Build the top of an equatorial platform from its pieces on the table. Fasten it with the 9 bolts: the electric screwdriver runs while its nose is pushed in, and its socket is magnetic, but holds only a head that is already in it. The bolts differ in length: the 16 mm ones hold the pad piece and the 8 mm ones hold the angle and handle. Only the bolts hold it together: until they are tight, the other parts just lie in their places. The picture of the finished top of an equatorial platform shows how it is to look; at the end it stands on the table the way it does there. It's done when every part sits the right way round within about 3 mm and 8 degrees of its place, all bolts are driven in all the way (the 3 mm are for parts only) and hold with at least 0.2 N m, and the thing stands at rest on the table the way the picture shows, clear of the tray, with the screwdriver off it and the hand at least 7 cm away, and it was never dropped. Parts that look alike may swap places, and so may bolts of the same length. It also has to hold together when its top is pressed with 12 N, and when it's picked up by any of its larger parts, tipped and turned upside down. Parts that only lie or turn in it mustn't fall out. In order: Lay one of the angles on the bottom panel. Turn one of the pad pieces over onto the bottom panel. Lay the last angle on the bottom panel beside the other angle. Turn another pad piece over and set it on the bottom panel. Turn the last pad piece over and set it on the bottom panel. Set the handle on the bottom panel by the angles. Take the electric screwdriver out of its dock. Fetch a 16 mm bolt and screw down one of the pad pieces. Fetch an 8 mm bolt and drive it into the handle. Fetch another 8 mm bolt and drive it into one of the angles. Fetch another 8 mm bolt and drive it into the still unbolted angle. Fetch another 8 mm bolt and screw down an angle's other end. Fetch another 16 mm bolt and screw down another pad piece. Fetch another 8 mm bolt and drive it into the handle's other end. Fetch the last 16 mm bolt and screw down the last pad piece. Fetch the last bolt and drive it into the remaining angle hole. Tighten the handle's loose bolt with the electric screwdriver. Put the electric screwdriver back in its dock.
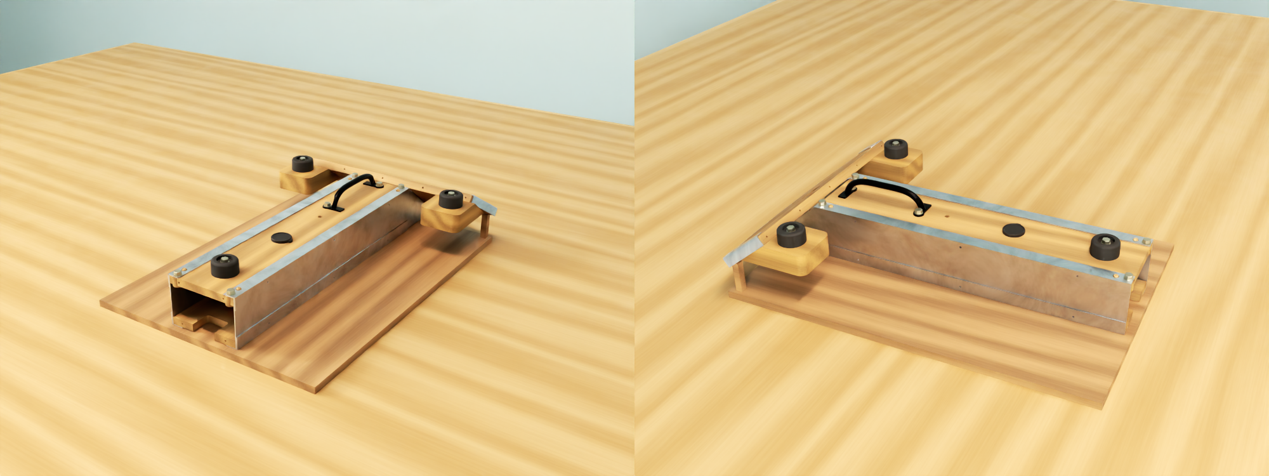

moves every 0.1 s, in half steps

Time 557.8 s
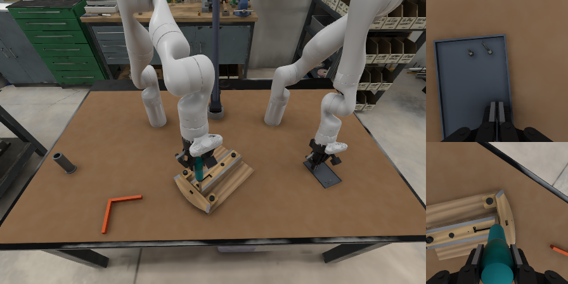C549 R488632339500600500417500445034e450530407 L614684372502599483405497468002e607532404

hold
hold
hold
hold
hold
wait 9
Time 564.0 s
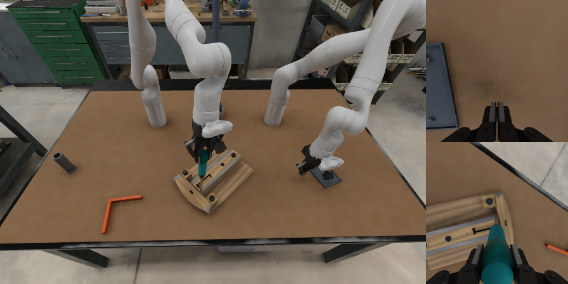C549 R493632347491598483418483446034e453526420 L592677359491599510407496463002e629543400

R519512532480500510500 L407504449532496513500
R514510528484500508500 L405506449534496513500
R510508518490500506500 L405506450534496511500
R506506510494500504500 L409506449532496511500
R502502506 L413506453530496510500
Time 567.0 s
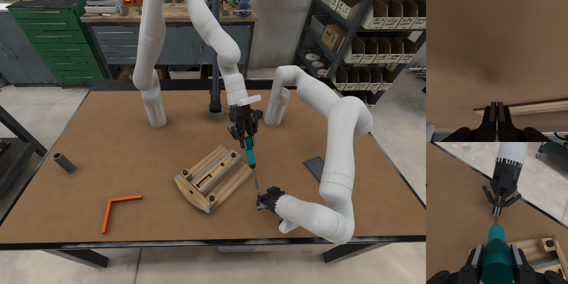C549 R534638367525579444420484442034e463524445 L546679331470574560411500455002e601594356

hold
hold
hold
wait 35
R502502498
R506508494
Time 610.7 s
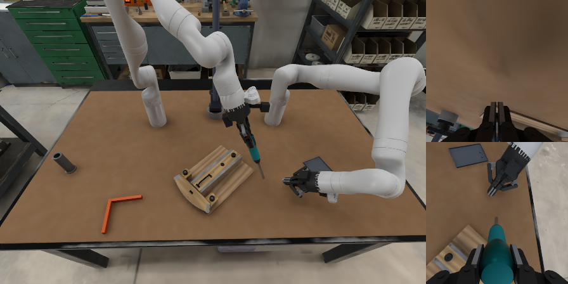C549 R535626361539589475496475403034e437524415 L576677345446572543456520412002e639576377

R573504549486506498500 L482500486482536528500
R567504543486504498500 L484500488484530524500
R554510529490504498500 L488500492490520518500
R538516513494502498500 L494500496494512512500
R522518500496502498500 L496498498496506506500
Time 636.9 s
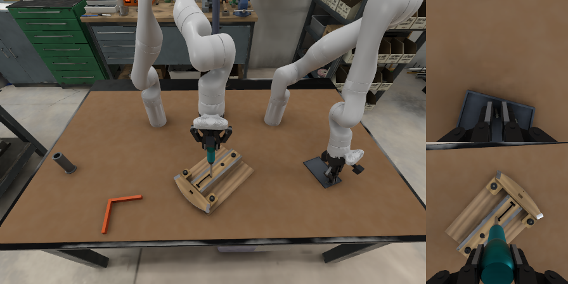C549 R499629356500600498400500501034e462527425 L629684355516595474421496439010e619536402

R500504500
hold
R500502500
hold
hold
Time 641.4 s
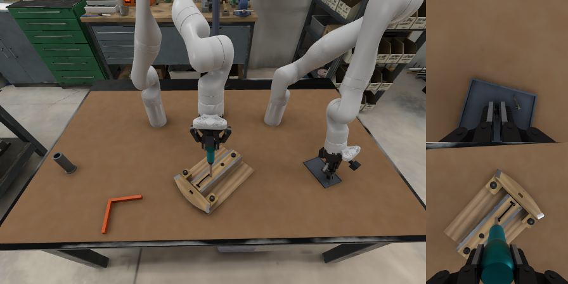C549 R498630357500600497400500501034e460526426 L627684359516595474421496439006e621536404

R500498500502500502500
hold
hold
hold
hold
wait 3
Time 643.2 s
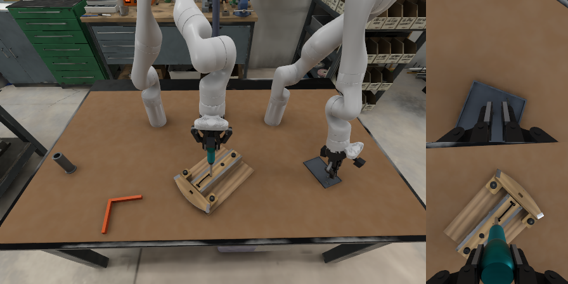C549 R499630357499600498400499501034e461527425 L627677356520595475428497430014e604530405

L496488494500488500503
L496486494500488500495
L498488496500488500500
L496490490500484498500
L494494484498476498500
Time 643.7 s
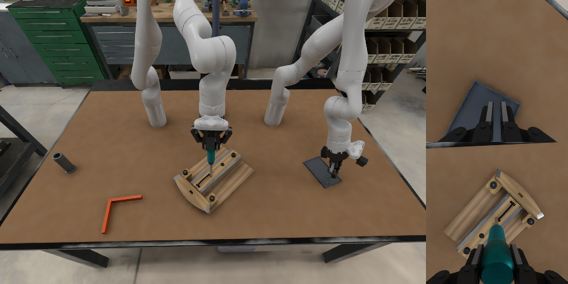C549 R499630357499600498400499501034e461527425 L626673354523595477438497421008e604529407

L492506484498478498500
L496516492
L500520498500496500500
L500516500
L500508500
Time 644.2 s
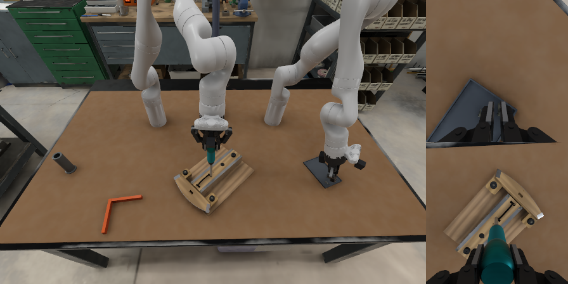C549 R499630357499600498400499501034e461527425 L626677352526594479445496417008e601532401

hold
hold
L500500500
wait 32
R500504500 L500508500
R500510500 L500522500
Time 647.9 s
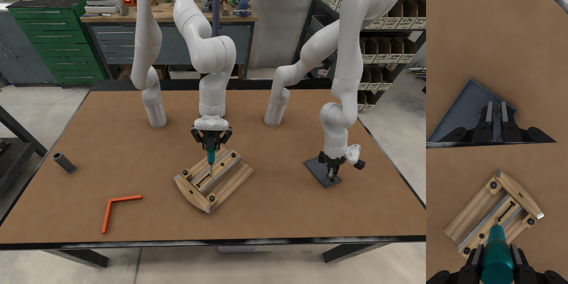C549 R499630357499600498400499501034e461527425 L626678352526594479445496417008e600533400

R500516500 L498528502
R500520502 L498522500
R500518502 L500516498
L500512500
L500508500
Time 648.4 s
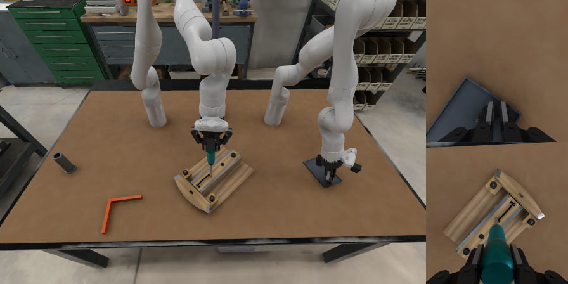C549 R499631357499600498400499501034e461527425 L626683352526594479445496417008e595537394

hold
hold
hold
R500510500
R500502500
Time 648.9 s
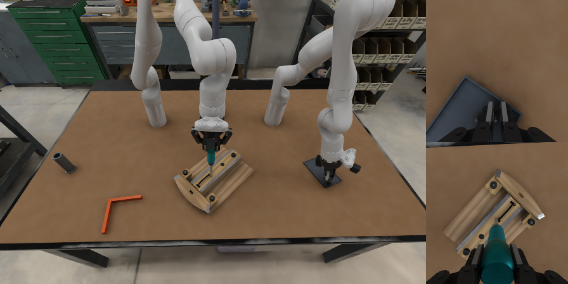C549 R499631357499600498400499501034e461527425 L626684352526594479445496417008e595537393

R500498500
hold
hold
hold
hold
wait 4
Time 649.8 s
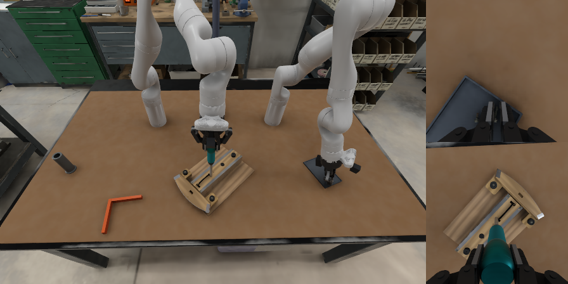C549 R499630357499600498400499501034e461527425 L626684352526594479445496417008e595537393

R500506500
R500514500 L500504500
R500522500 L500508500
R498520500
hold
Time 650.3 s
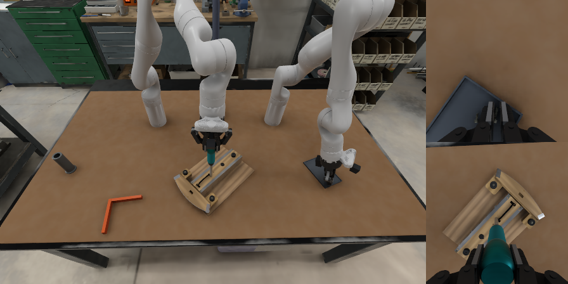C549 R499631357499600498400499501034e461527424 L626684352526594478445496417008e594537393

L500506500500500500495
hold
hold
L498506500502502500494
hold
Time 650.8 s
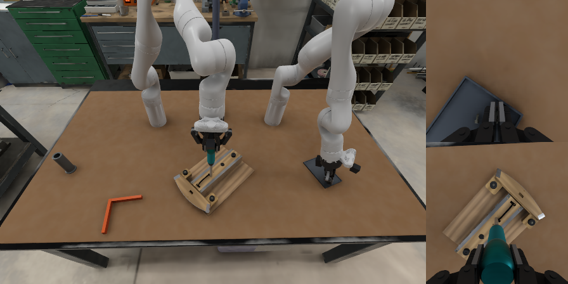C549 R499632357499600498400499501034e461527424 L626684352526594478445496417002e594537392

hold
R500512502
R500504502
R500498502
R500500500
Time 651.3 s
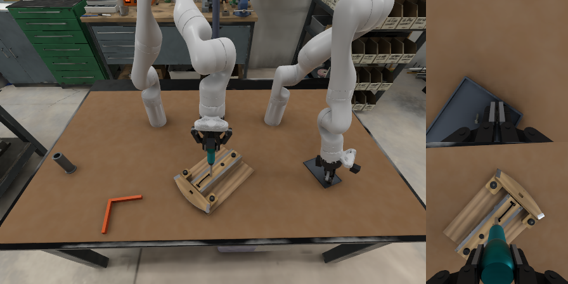C549 R499631357499600498400499501034e461527425 L626684352526594479444496417002e594537392

hold
hold
hold
hold
hold
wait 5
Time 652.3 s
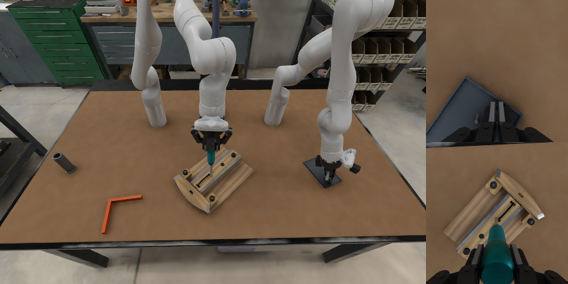C549 R499631357499600498400499501034e461527424 L626684352526594479444496417002e594537392

hold
hold
hold
hold
hold
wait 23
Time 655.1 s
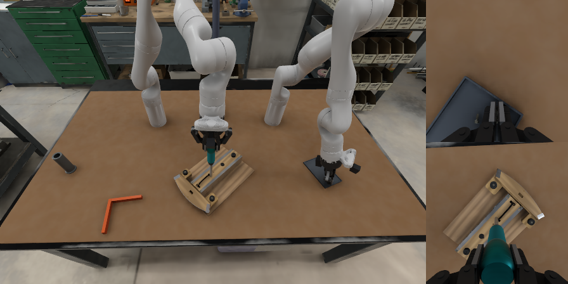C549 R499631357499600498400499501034e461527424 L626684352526594479444496417002e594537392

hold
hold
hold
hold
hold
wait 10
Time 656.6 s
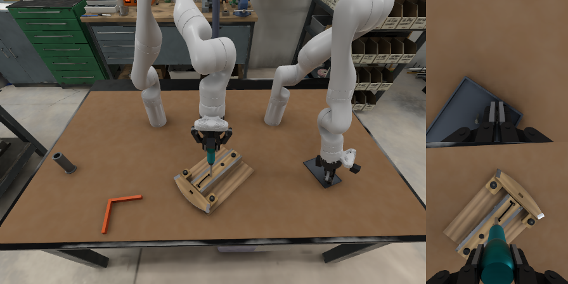C549 R499631357499600498400499501034e461527424 L626684352526594479444496417002e594537392

hold
hold
hold
hold
hold
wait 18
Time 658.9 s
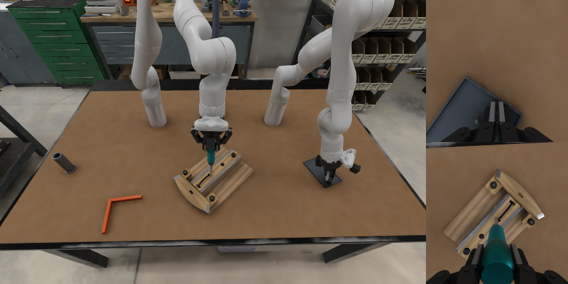C549 R499631357499600498400499501034e461527424 L626684352526594479444496417002e594537392

hold
hold
hold
hold
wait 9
R500502500 L498502500
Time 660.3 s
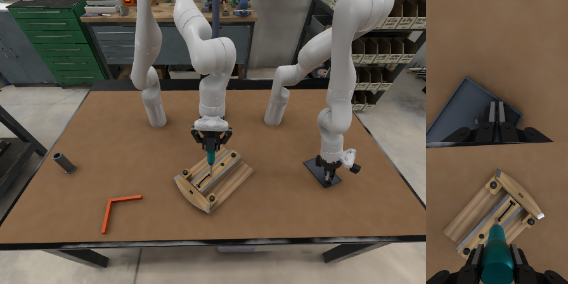C549 R499631357499600498400499501034e461527424 L626684352526594479444496417002e594537392

R500498500 L498494498
R500494500 L496484498500500502500
R500490500 L498474496
R500484500 L494478498502498502500
R500478500 L484482494504500506500
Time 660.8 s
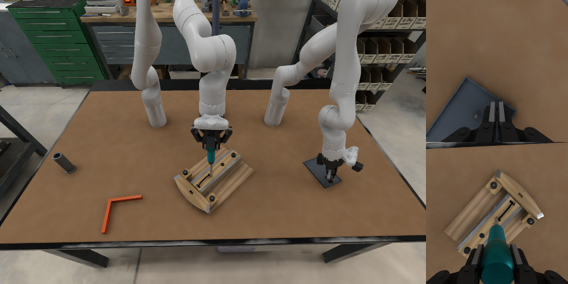C549 R499629357500600498400500501034e461527425 L624679351525595479445496417002e598534397

R500480500 L476488492506500508500
R500482500 L474488490508500510500e556500519
R502480500 L472488488508500510500
R502480498 L470490490508500512500
R510484496496500496500 L454494483510500516500
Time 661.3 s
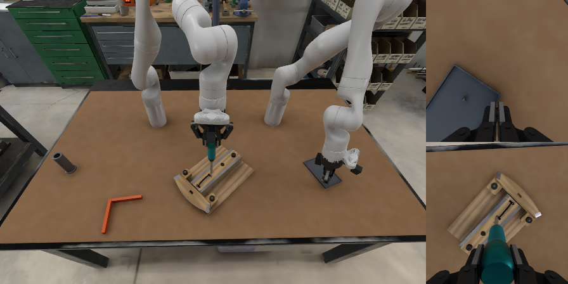C549 R499624356500600498400500501034e460526425 L617676349516598486445497417002e610534402

R520488494494500490500 L440498475514500522500
R530490494492500488500 L426502471520502526500
R536494491488500484500 L413502467522502530500
R542498489486500482500 L401500464525502534500
R544500487486500480500 L399500462525500534500
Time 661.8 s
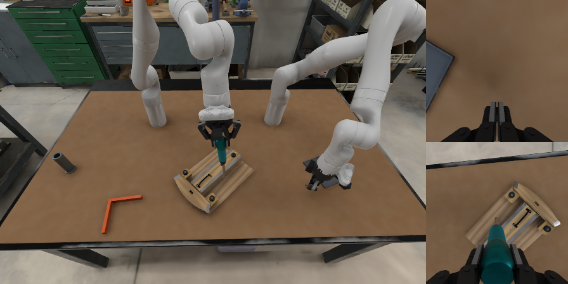C549 R508623354513598488401513501034e457524429 L596676340491600504444498417002e623544395

R544502487488500480500 L401502462525500534500
R542502487486500480500 L399502462525500536500
R544504487486500480500 L399502462525502536500
R546508487486500480500 L399502462525502534500
R546508485486500480500 L399502464525502532500
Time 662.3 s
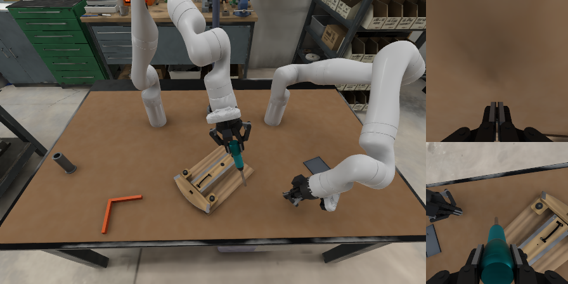C549 R520625350530592476405530498034e454523431 L570675329462589525444499417002e628565378

R546508487486498482500 L411502467522500530500
R542510487488498482500 L428504473518500524500
R534516487490500486500 L450506483512500518500
R524520488494500490500 L464504489508500512500
R518520492 L482504492504498506500
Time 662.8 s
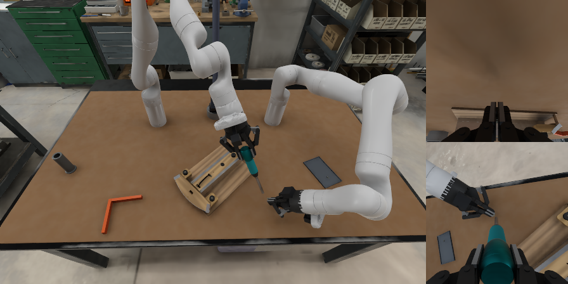C549 R529630347541586469409541494034e455523429 L556676323447577536444500417002e624583366

R510518490 L486500496504500504500
R508512494
R504506496
L502502500
R500500500
hold
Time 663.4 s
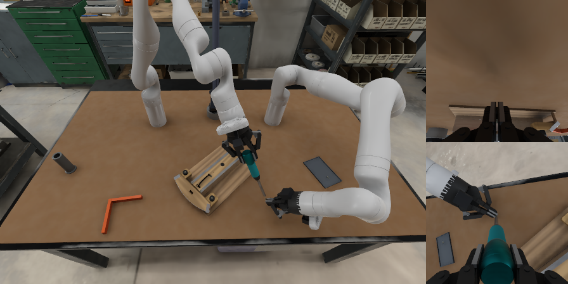C549 R531632346541586469409541494034e457525427 L554676323446576537444500417002e623585365

hold
hold
hold
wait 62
R502502496
R506508492
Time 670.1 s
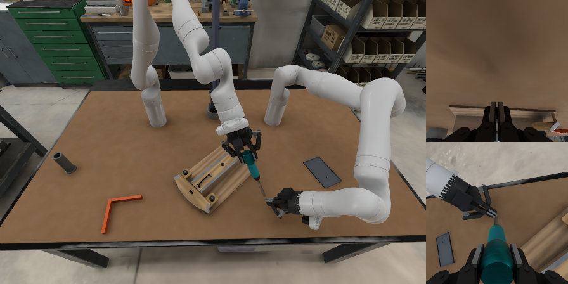C549 R531632346541586469409541494034e457525427 L554676323446576537444500417002e623585365

R506512490
R506508494498500498500
R506506496
R504506498
R502504498492486506500 L500498500
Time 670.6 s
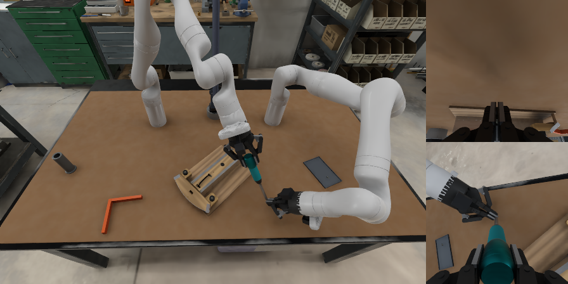C549 R532635344541585468409542494034e459526425 L555676323447576537444500417002e623585365

R500504500482462514500e474498472
R500504500474444520500e457498459
R498502498470440520500e453500455
R500500500470440520500e455502457 L498496500498500500500
R500502500472442518500e459504457 L498496502498500498500
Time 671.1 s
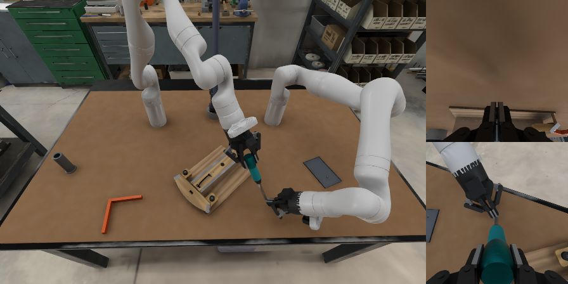C549 R532635344541585468418519446034e449526416 L555676323447577536444500417002e623584365

R502502498474444518500 L498494502496500496500
R502502498472444518500 L498494502496500494500
R502502498472444518500 L498494500496500494500
R500504498472444518500 L498496502496500494500
R500502498472444518500 L500498502496500494500
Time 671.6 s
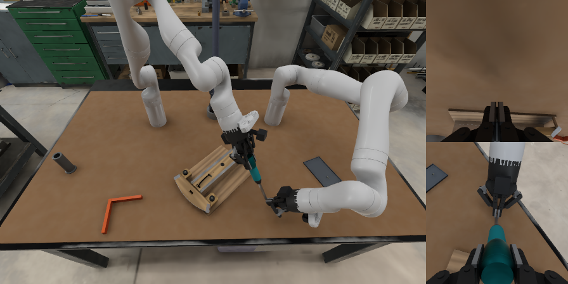C549 R533635344542585470457490410034e443527409 L554675323451581533444500417002e622579367

R502502498472444518500
R502502498474448518500
R500500498482466510500
hold
hold
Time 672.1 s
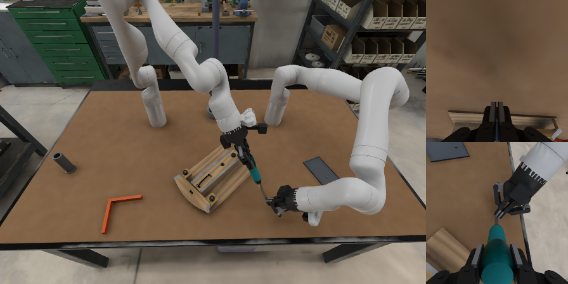C549 R532635345543585470493470405034e439528405 L554675323453582532444500417002e621578367

hold
L500498500
hold
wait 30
L498500502500500500514
L498500502500500500503
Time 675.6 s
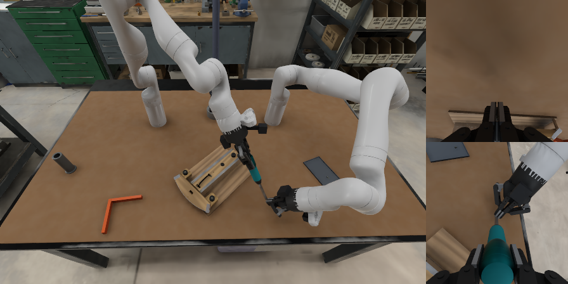C549 R532636345543585470493471405034e439528405 L554675323453582532444500417002e621578367

R500498498 L500496500
R494482506 L512484494
R488466514500500500500 L524470494
R484458528504500506500 L548468503496500494500
R483464542508500512500 L570478519492500490500
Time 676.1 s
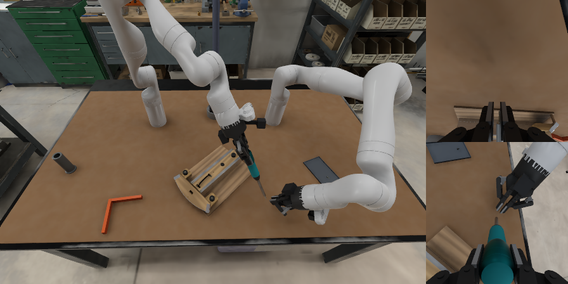C549 R530631347541586471493472404034e436526409 L559670323454583531444500417008e623574369

R489466552510500516500 L585490533490500486500
R491470558512500518500 L593498541488502484500
R491476560514500518500 L595504544488502484500
R491478558514500518500 L597506544488500482500
R493478558514500518500 L595506544488500482500
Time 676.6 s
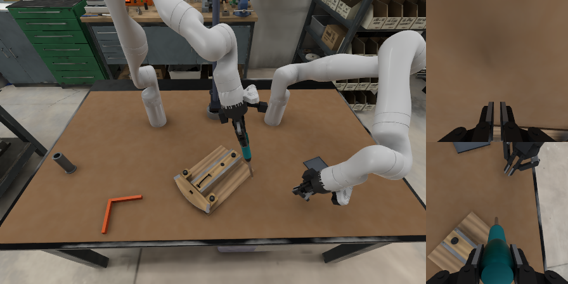C549 R527624362527595482497482402034e438524414 L583669334466592522443498418008e633559385

R491480558512500520500 L595506542488502482500
R491484558514500520500 L597504542488502484500
R493484558514500520500 L593502545488502484500
R493488556514500518500 L597502544488500482500
R495490554512500518500 L597504542488500482500
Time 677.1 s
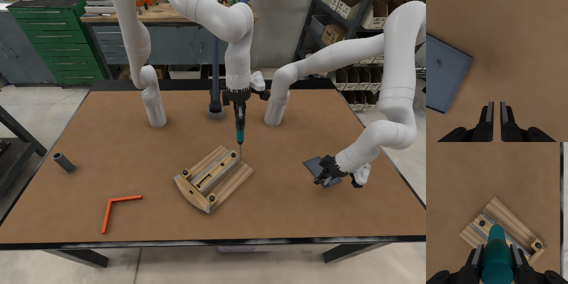C549 R525619377510599494499494400034e444525415 L608670346481598511442498419008e638547402

R497500542510500516500 L599504542488500482500
R498510530508500510500 L593506543488502484500
R496520516506500506500 L579514537490502486500
R498522508 L558524527492500488500
R500520502 L530528516
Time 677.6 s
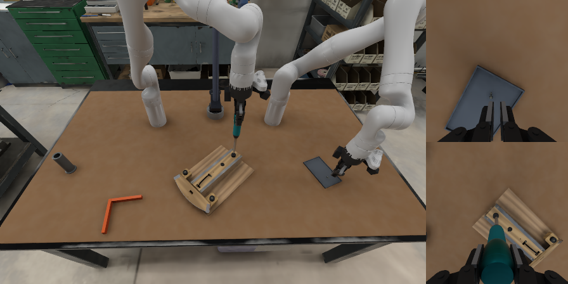C549 R524622384502600500499500400034e449527413 L629674356494600501441497419008e640541414

R500514500 L512526506
L500520502
L498514500
L498506498
hold
